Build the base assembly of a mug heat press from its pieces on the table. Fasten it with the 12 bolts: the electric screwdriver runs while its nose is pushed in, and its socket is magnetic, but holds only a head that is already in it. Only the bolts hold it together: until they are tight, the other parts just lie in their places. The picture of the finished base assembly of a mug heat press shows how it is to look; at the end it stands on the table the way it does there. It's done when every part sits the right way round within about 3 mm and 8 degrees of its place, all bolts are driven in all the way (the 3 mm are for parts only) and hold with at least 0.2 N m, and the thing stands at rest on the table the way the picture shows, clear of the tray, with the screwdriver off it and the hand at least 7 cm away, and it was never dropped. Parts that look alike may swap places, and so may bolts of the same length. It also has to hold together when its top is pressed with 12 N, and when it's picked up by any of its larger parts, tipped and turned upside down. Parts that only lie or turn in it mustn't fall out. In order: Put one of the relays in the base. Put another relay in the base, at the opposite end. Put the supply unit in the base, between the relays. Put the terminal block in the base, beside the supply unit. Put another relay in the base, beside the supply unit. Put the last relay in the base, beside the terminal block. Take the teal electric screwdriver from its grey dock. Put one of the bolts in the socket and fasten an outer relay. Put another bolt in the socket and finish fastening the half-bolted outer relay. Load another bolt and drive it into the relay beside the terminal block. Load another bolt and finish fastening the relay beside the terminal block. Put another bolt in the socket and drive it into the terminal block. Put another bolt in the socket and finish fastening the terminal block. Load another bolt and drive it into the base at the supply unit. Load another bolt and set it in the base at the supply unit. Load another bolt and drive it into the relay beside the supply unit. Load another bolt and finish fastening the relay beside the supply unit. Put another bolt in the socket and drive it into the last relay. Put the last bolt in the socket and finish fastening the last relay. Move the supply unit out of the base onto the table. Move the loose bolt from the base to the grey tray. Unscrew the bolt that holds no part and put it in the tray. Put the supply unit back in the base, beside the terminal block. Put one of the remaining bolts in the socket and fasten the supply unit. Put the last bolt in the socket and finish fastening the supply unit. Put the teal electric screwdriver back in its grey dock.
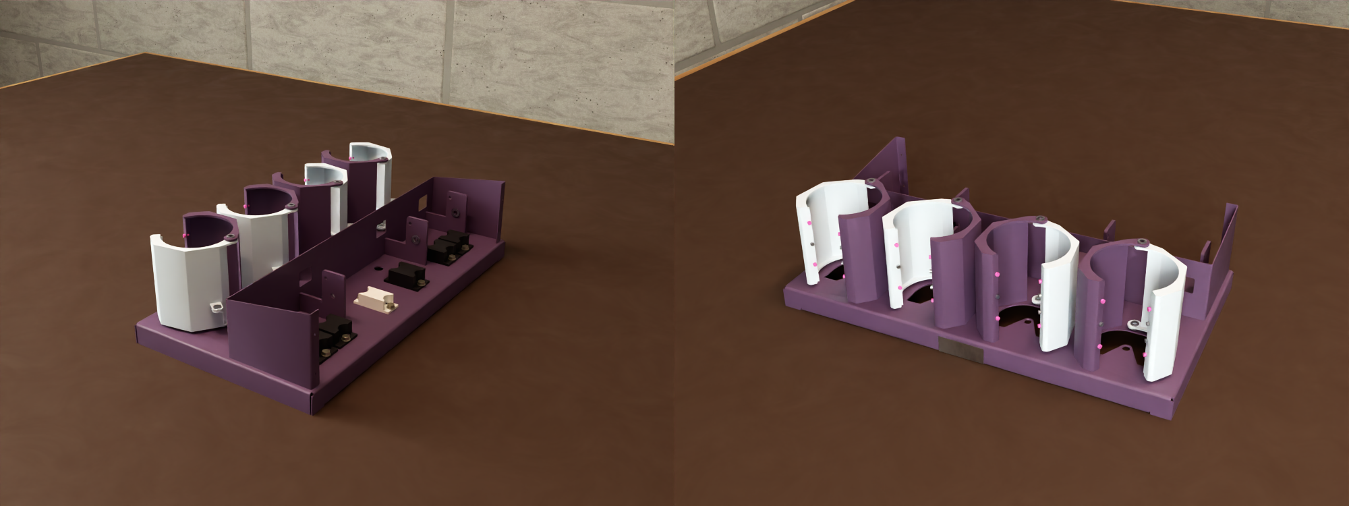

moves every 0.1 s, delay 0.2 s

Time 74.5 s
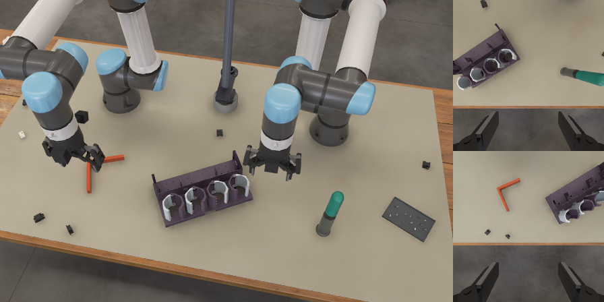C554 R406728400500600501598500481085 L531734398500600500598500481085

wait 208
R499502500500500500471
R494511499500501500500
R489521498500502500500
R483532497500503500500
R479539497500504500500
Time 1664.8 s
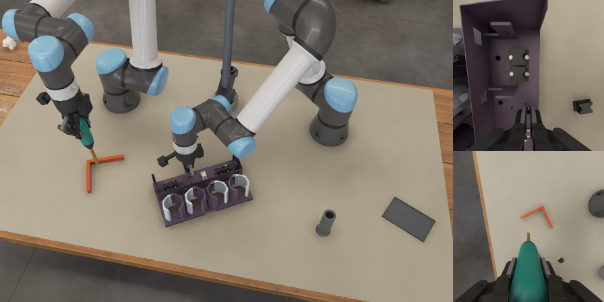C554 R398733435502600500527499596036 L469804445499600500466500594005

L500465499
L504459499
L513456497501499499500
L527465495502498498500
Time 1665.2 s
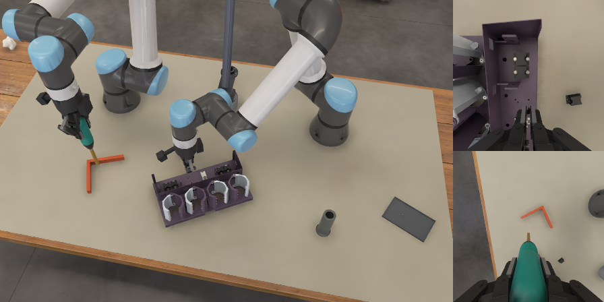C554 R398733435502600500527499596036 L469794445499600500466500594005

L540482491503496497500
L549498488504496496500
L554505487504496496500
L555506488504495496500
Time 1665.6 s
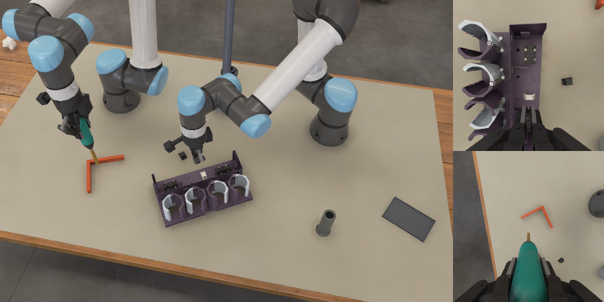C554 R398733435502600500527499596036 L480780442501600502463499593005

L555506489503495496500
L554505489503496495500
L554505489503496495500
L554505488504496495500
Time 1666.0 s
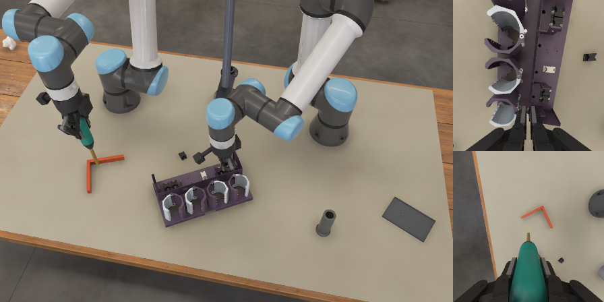C554 R398733435502600500527499596036 L503782437505600507456495590005

L554505488503496496500
L554505488503495495500
L554505488503495495500
L554504488503496495500
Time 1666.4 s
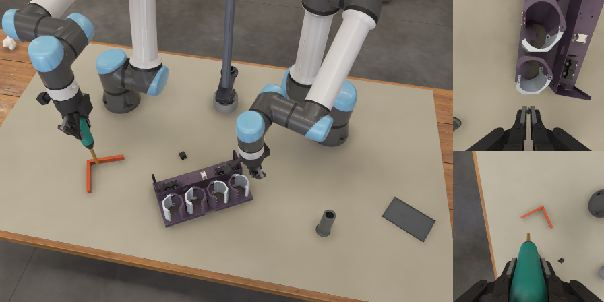C554 R398733435502600500527499596036 L526784432509599513451493587005

L554505487503496495500
L553505487503496495500
L553506488503496495500
L554506488503496495500
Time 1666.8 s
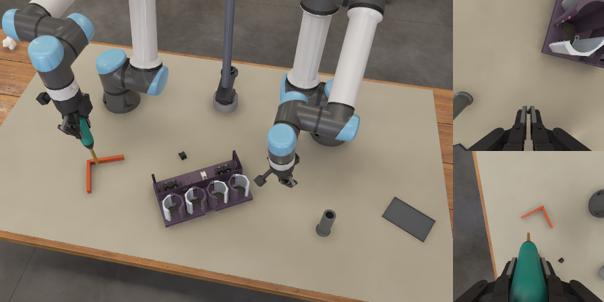C554 R398733435502600500527499596036 L550786426514597518444493583005

L554506488503496494500
L554505488503496494500
L554504488503496495500
L554504488503496495500
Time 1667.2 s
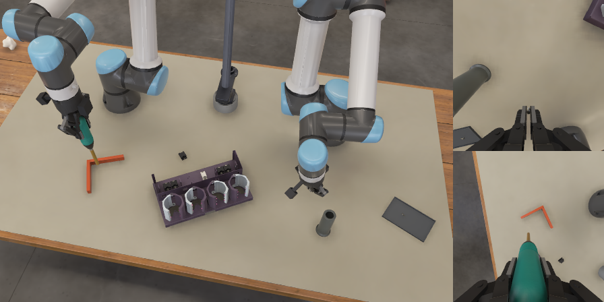C554 R398733435502600500527499596036 L573788421518595524438492578005

L554504489502497494500
L554505489502497494500
L555506488502496494500
L555506488503496495500
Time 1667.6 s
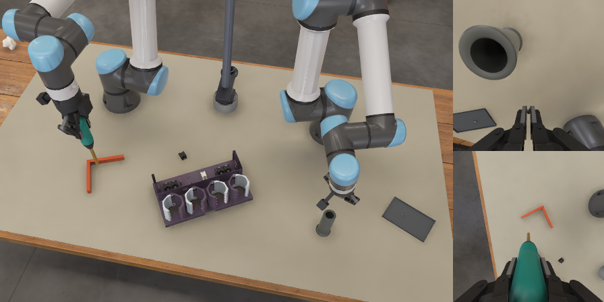C554 R398733435502600500527499596036 L596789416523593529433493574005

L555505487503497495500
L554505487502497494500
L554505487502496494500
L554505488502496494500
